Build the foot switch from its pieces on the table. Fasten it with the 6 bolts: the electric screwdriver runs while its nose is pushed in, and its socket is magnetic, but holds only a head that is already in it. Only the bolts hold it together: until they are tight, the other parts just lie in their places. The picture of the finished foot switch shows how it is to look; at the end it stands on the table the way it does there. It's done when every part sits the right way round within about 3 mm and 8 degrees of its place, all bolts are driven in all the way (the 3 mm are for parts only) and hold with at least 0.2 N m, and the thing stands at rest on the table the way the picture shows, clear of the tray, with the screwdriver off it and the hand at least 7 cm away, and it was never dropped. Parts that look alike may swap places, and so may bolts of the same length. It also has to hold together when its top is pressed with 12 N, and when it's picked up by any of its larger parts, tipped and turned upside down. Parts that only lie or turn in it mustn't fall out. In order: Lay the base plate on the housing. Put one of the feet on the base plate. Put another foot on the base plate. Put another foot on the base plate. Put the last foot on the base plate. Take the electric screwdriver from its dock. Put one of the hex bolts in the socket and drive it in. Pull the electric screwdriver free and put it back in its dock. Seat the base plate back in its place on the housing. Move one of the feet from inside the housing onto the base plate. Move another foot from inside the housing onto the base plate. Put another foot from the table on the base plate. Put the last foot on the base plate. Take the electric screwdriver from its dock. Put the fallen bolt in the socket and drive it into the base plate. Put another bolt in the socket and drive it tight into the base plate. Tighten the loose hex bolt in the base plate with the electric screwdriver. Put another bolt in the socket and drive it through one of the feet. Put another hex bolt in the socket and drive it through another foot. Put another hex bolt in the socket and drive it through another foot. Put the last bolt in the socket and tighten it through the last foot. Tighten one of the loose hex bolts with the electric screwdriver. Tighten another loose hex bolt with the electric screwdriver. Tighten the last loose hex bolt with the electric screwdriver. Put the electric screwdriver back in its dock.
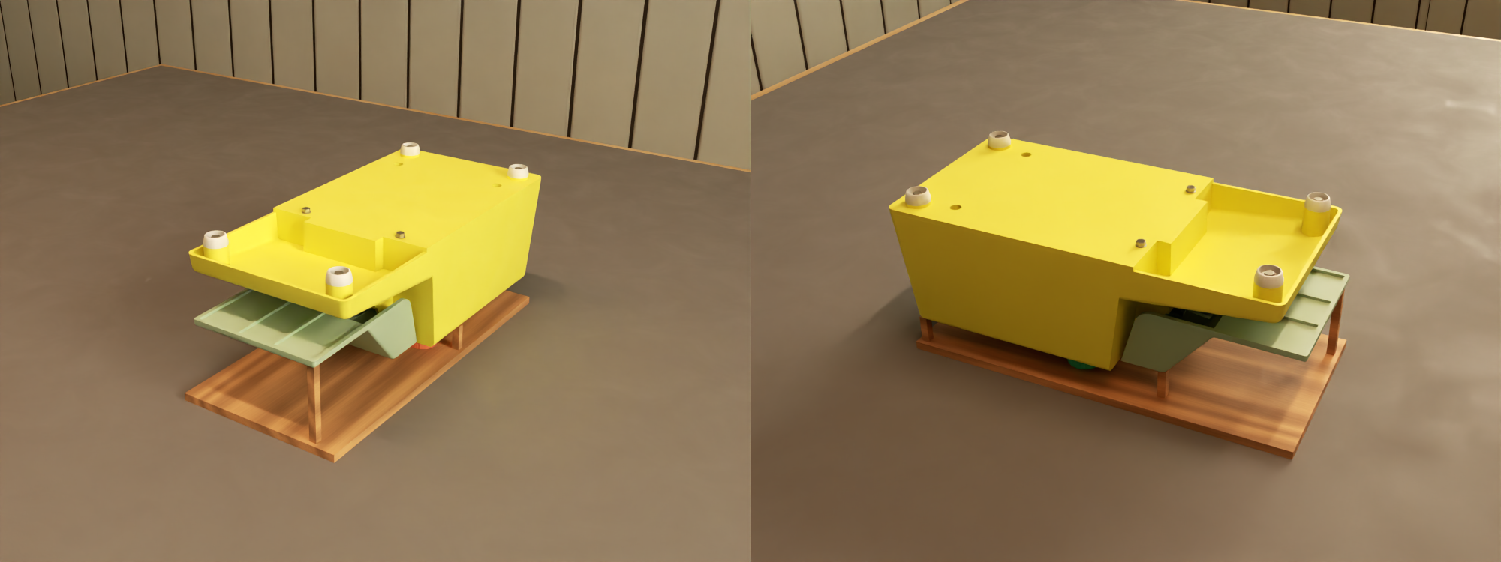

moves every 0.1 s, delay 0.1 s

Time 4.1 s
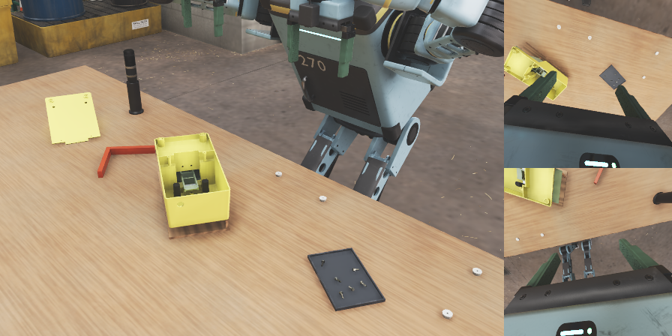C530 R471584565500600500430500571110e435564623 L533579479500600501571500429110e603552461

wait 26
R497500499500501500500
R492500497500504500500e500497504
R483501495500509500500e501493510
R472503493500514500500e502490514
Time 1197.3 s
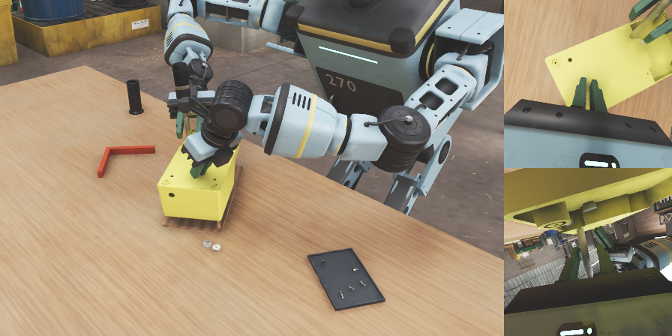C530 R466626502500529404600494498032e452575621 L473635475464586536571500570008e568604452

hold
hold
hold
hold
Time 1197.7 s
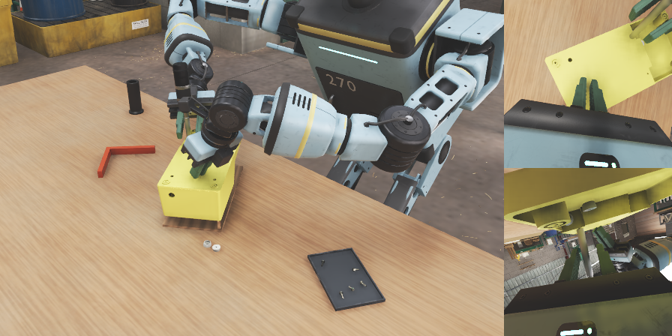C530 R466626502500529404600494498032e452575621 L473635475464586536571500570008e568604452

hold
hold
hold
hold
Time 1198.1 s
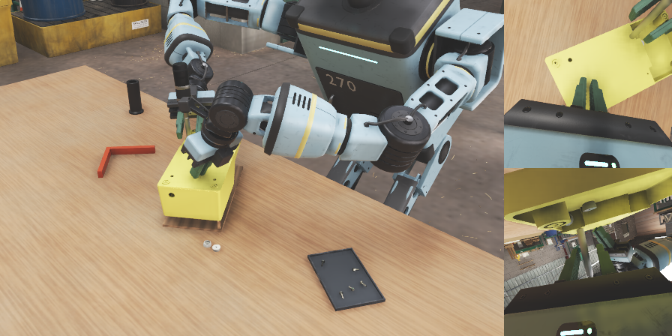C530 R466626502500529404600494498032e452575621 L473635475464586536571500570008e568604452

hold
hold
hold
hold
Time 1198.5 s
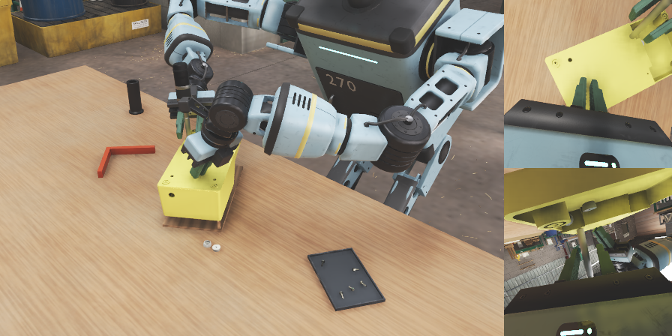C530 R466626502500529404600494498032e452575621 L473635475464586536571500570008e568604452

hold
hold
hold
hold
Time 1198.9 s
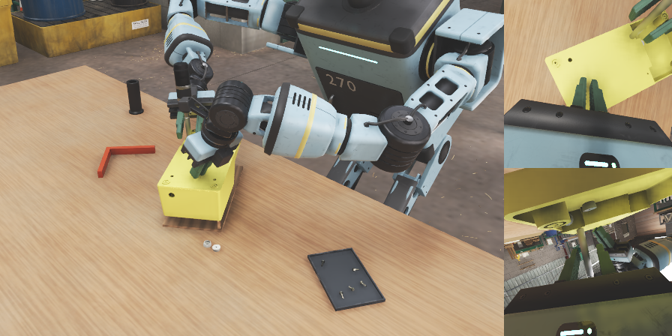C530 R466626502500529404600494498032e452575621 L473635475464586536571500570008e568604452

hold
hold
hold
hold
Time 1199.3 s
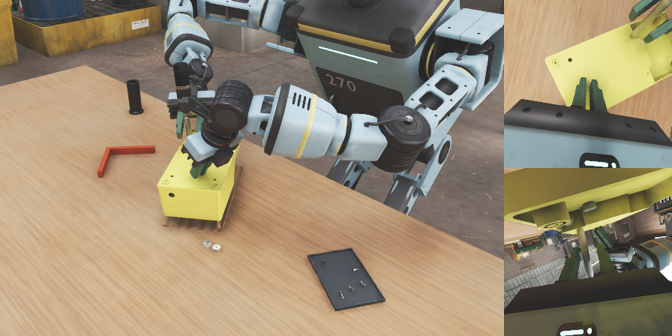C530 R466626502500529404600494498032e452575621 L473635475464586536571500570008e568604452

hold
hold
hold
R498501499
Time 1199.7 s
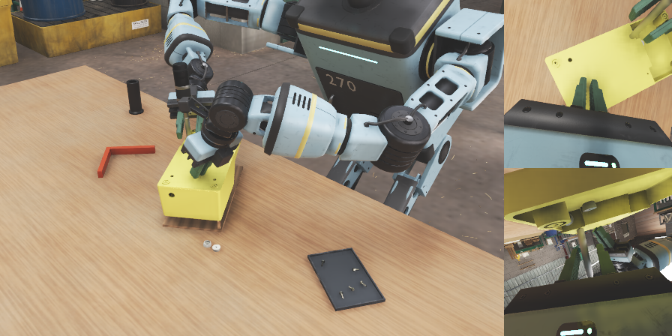C530 R466626502500529404600494498032e452575621 L473635475464586536571500570008e568604452

R497502499500500499468
hold
hold
hold
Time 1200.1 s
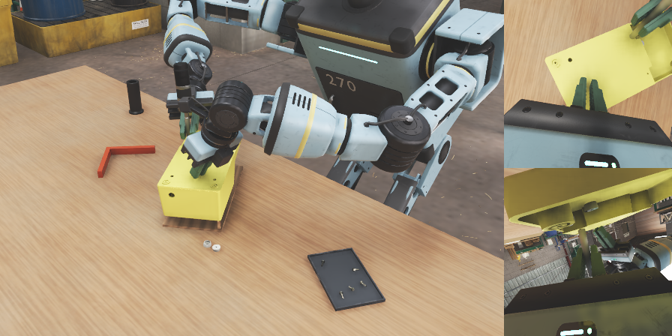C530 R465626502500529404600493498011e452576622 L473635475464586536571500570008e568604452

R499501500501500500500
R499501500
hold
hold
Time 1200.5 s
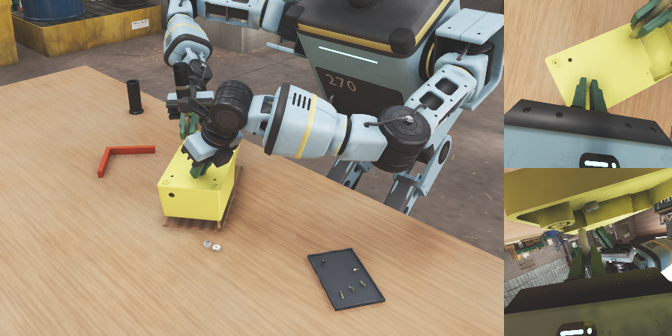C530 R465626501500529404600493498011e452575621 L473635475464586536571500570008e568604452

hold
hold
hold
R500501500
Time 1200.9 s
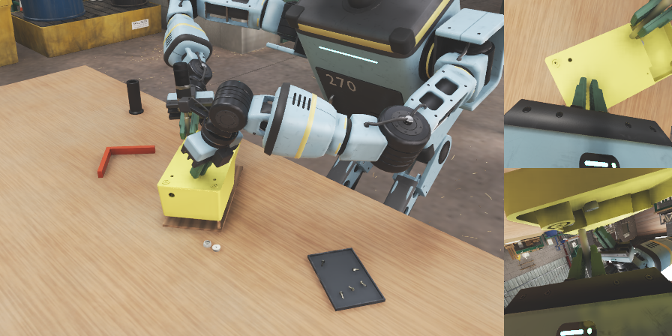C530 R465626501500529404600493498011e452575621 L473635475464586536571500570008e568604452

R501500500500494500500
R503500500500487500500
R502501500500486499500
R501501501501488500500
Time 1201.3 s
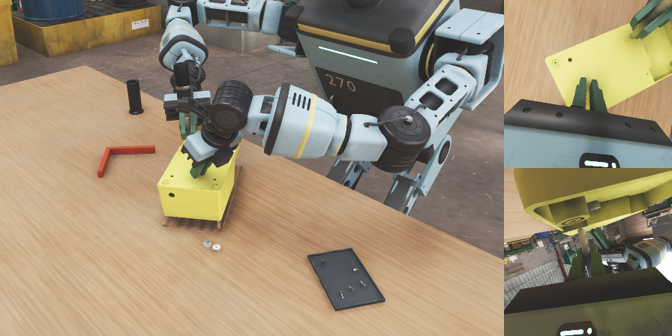C530 R466626501512529405599494510011e452581624 L473635475464586536571500570008e568604452

R500502501501489500500 L500512500
R500502501501488500500
R499502501501486500500
R500502501500484500500 L500513500
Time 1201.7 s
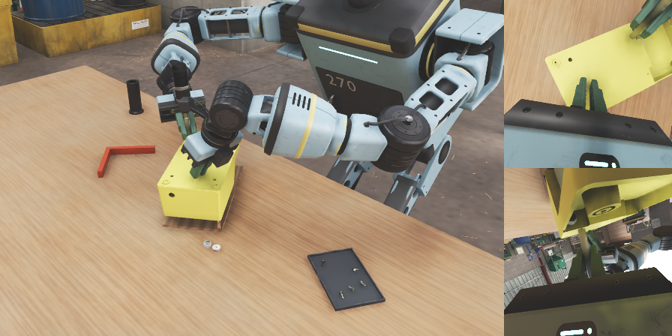C530 R467626501528530409596494528011e453597627 L473635475464586536571500570008e568604452

R500502501500482500500e499511487
R500502501500482500500
R500502501500483500500
R500502501500483501500
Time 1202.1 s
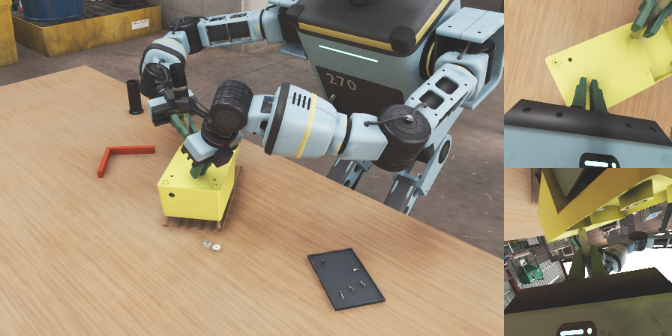C530 R468626502552529420585493552011e453603622 L473635475464586536571500570008e568603452

R499502501501483501500
R499502501501483500500
R499501501500482500500
R499501501500482501500
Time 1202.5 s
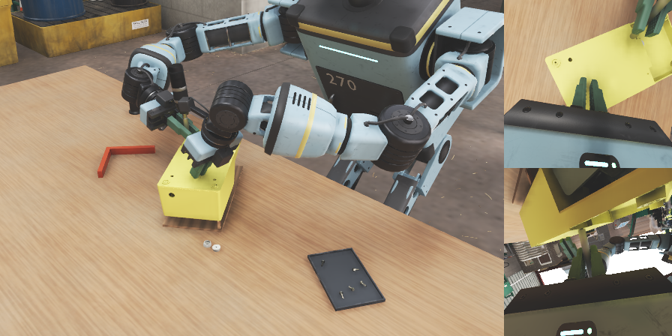C530 R469627502571529436568493573011e452605613 L473635475464586536571500570008e568603452

R498501501500483501500
R498501501500483501500
R498501501501483501500
R498501500501483501500
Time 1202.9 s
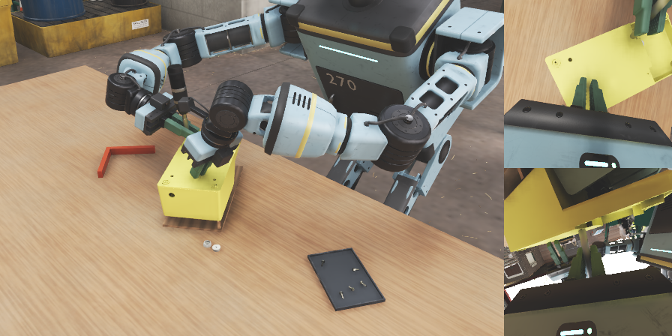C530 R470627504585530457547493588011e452606600 L473635475464586536571500570008e568603452

R498501500500483500500e504492464
R498501500500483500500
R498501500500482501500
R498501500500486501500 L501513500
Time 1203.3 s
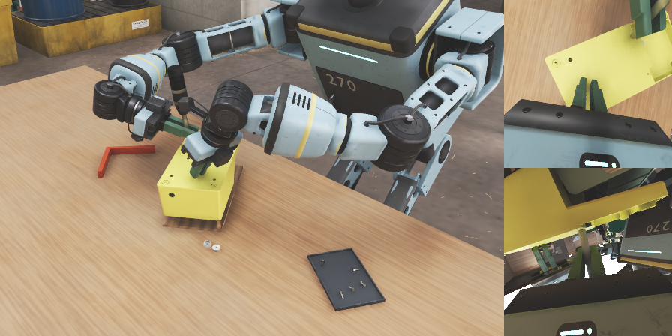C530 R470627505594529481522493597011e453604585 L473635475464586536571501570008e568603452

R498501499500493501500
R497501498
hold
hold
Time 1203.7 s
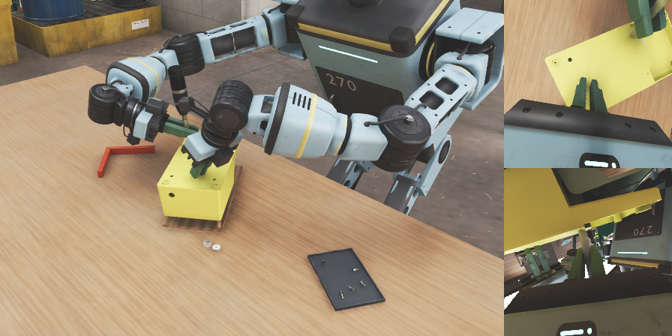C530 R470627505595529491512493599011e456603576 L473635475464586536571501570008e568603452

hold
hold
hold
hold
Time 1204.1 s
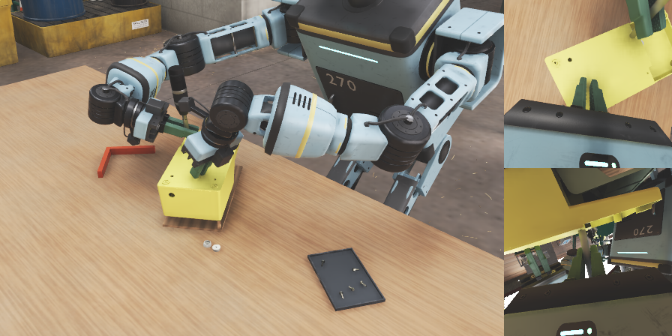C530 R470627505595529491512493599011e456603576 L473635475464586536571501570008e568604452

hold
hold
hold
hold
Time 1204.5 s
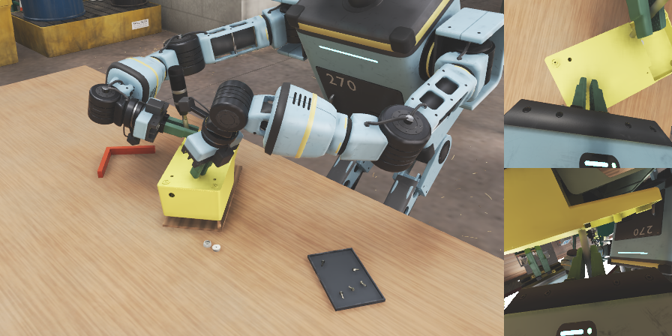C530 R470627505595530491512493599011e456603576 L473635475464586536571500570008e568603452

hold
R499501499500500500500 L498501499500500500500
R499501499 L499501499
hold
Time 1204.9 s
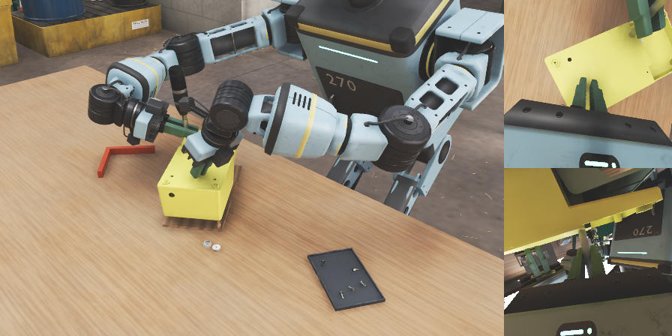C530 R470627505595529491511493599011e456603576 L473635475464586536571500570008e568603452

hold
hold
hold
hold
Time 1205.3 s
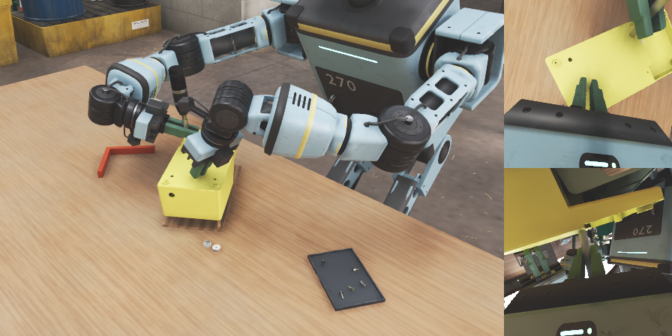C530 R471627505595529491511493599011e456604576 L473635475464586536571500570008e568603452

hold
hold
hold
hold
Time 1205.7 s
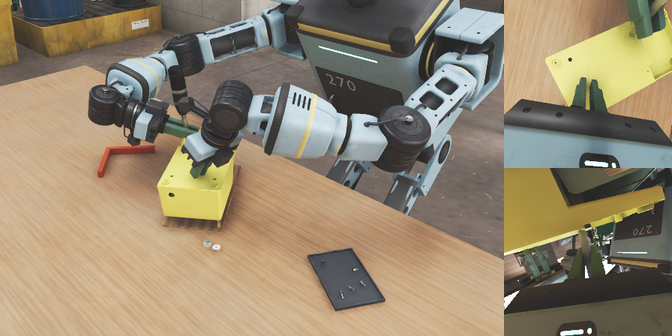C530 R470627505595529491511493599011e456604577 L473635475464586536571500570008e568603452

hold
hold
hold
hold
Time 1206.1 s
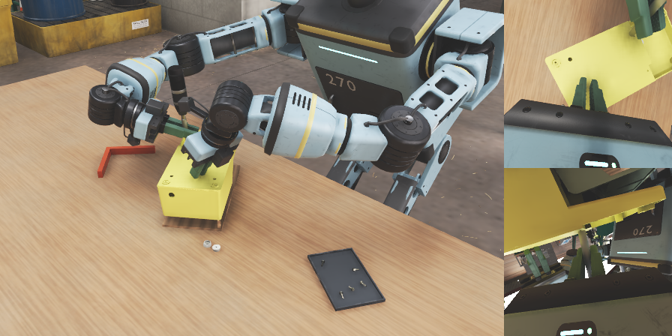C530 R470627505595529491512493599011e456603577 L473635475464586536571500570008e568603452

hold
hold
hold
hold
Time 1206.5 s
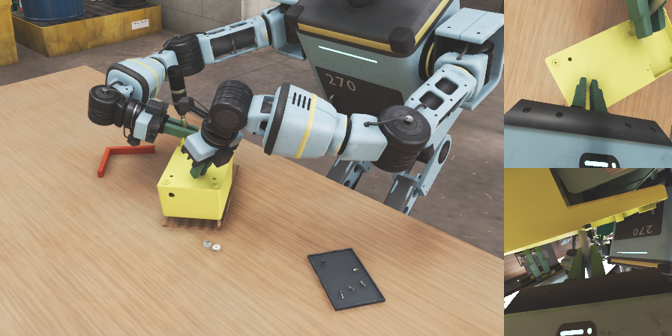C530 R470627505595529491512493599011e456604577 L473635475464586536571500570008e568603452

hold
hold
hold
hold
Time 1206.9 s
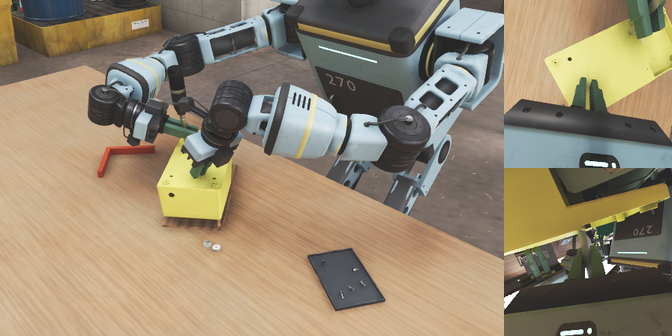C530 R470627505595529491512493599011e456604577 L473635475464586536571500570008e568603452

hold
hold
hold
hold
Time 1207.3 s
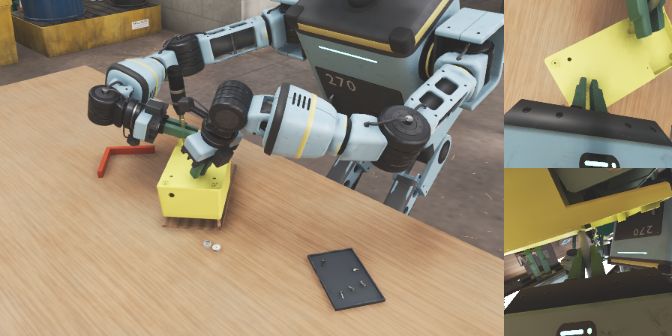C530 R470627505595529491512493599011e456604576 L473635475464586536571500570008e568603452

hold
hold
hold
R500500500500500501525
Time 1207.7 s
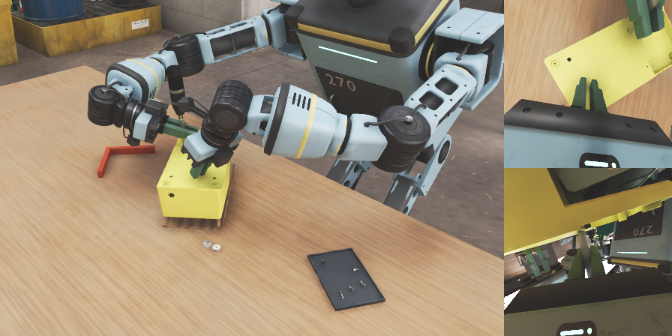C530 R470627505595529491512493599011e456604576 L473635475464586536571500570008e568603452

L500497500
L500493500
R499500500501500500500 L501487499
L502484498
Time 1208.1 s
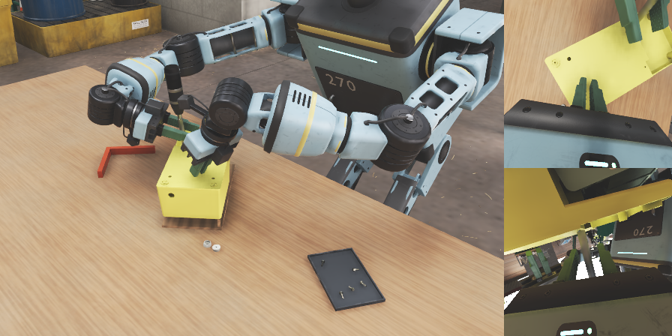C530 R470627505595529491512493599036e456603577 L473633474464586536571500570008e568603452

L503483497
L503485497
L502491498
hold
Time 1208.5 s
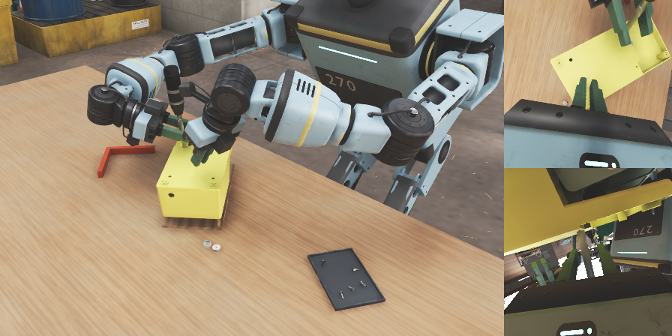C530 R470627505595529491512492599036e456603576 L474626473464586536571500570008e569599451

hold
hold
hold
hold
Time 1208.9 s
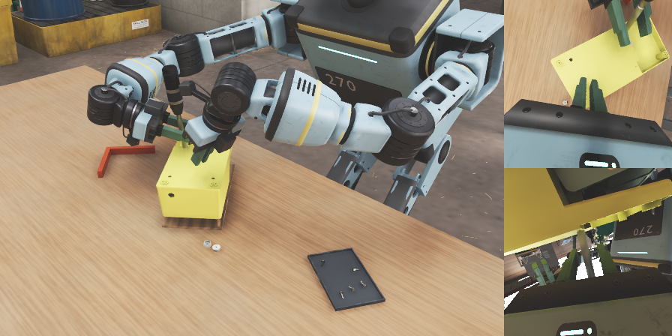C530 R470627505595529491512492599036e456603576 L474626473464586536571500570008e569599451

hold
hold
hold
hold
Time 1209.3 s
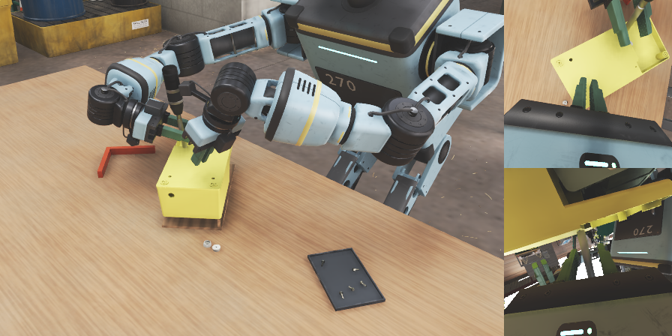C530 R470627505595529491512492599036e456603576 L474626473464586536571500570008e569599451

hold
hold
hold
hold
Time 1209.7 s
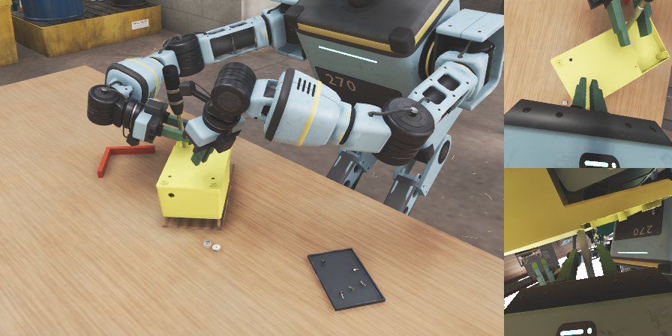C530 R470627505595529491512492599036e456603576 L474626473464586536571500570008e569599451

hold
hold
hold
hold
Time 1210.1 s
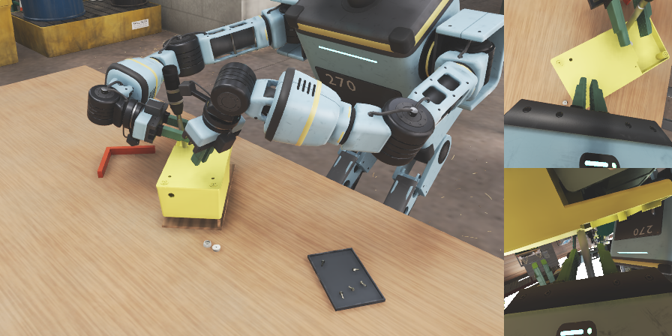C530 R470627505595529491512492599036e456603576 L474626473464586536571500570008e569599451

hold
hold
hold
hold
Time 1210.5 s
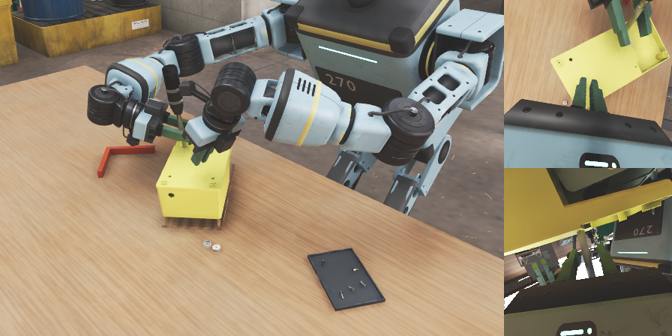C530 R470627505595529491512492599036e456603576 L474626473464586536571500570008e569599451

hold
hold
hold
hold
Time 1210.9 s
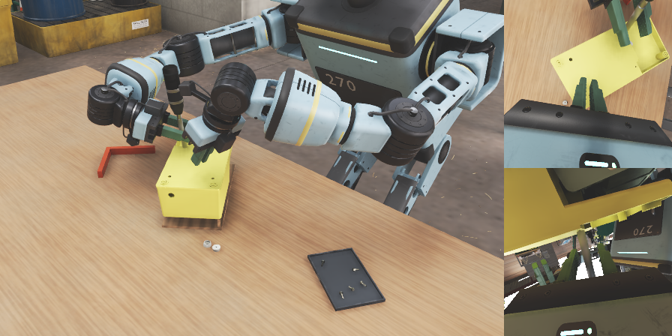C530 R470627505595529491512492599036e456603576 L474626473464586536571500570008e569599451

hold
hold
hold
hold
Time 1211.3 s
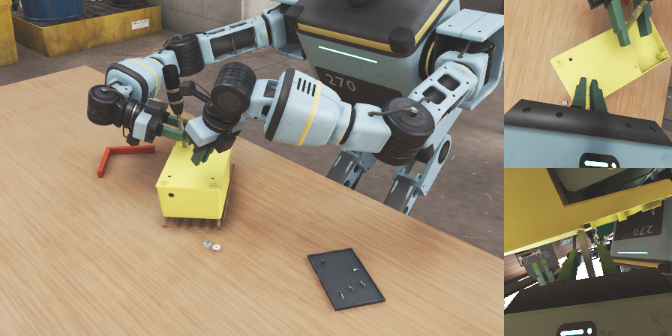C530 R470627505595529491512492599036e456603576 L474626473464586536571500570008e569599451

hold
hold
hold
hold
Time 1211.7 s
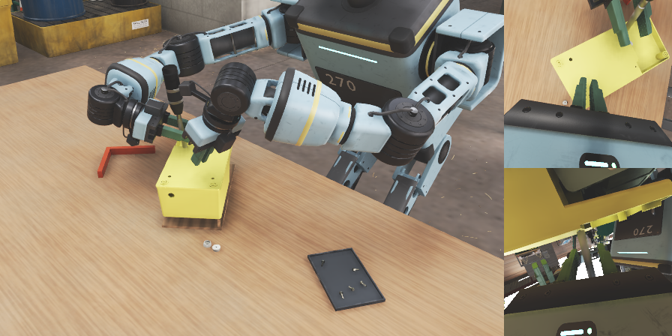C530 R470627505595529491512492599036e456603576 L474626473464586536571500570008e569599451

hold
hold
hold
hold
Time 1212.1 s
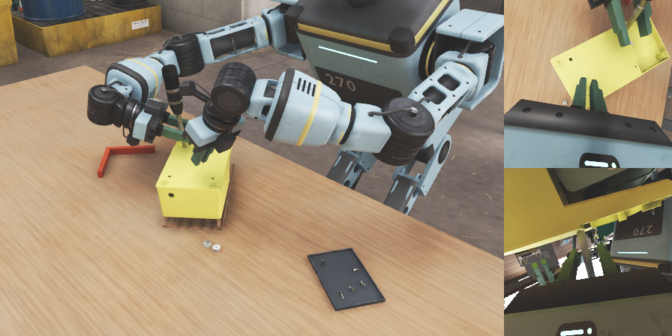C530 R470627505595529491512492599036e456603576 L474626473464586536571500570008e569599451

hold
hold
hold
hold
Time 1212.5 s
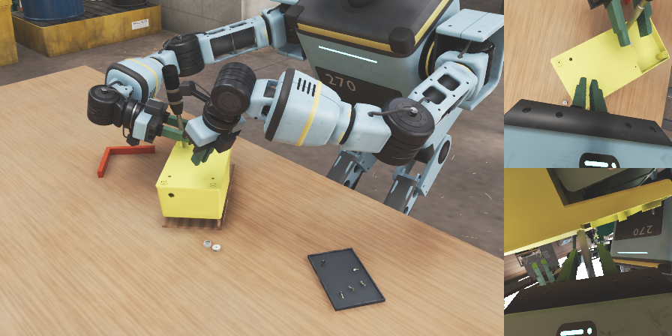C530 R470627505595529491512492599036e456603576 L474626473464586536571500570008e569599451

hold
hold
hold
hold
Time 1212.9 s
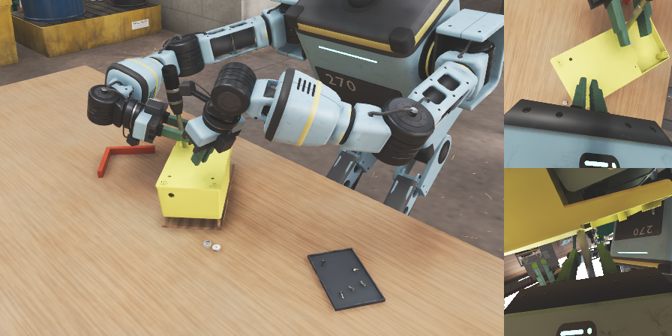C530 R470627505595529491512492599036e456603576 L474626473464586536571500570008e569599451

hold
hold
hold
hold
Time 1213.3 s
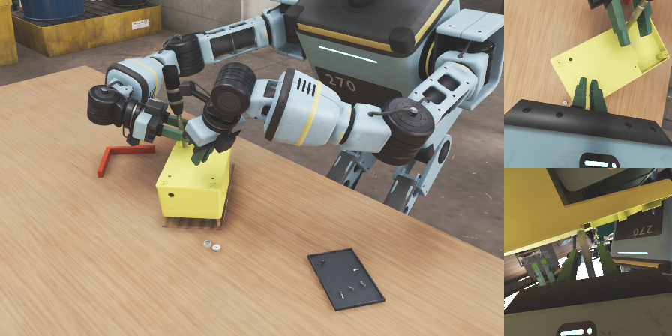C530 R470627505595529491512492599036e456603576 L474626473464586536571500570008e569599451

hold
hold
hold
hold
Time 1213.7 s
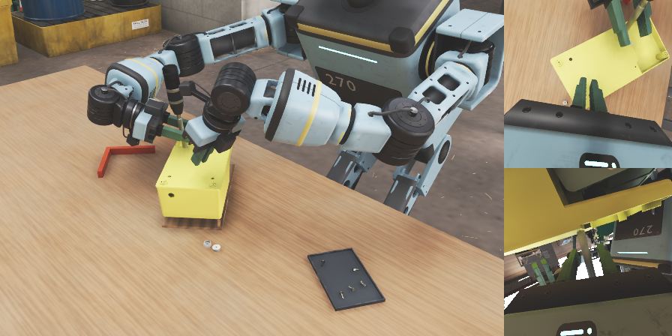C530 R470627505595529491512492599036e456603576 L474626473464586536571500570008e569599451

hold
hold
hold
hold
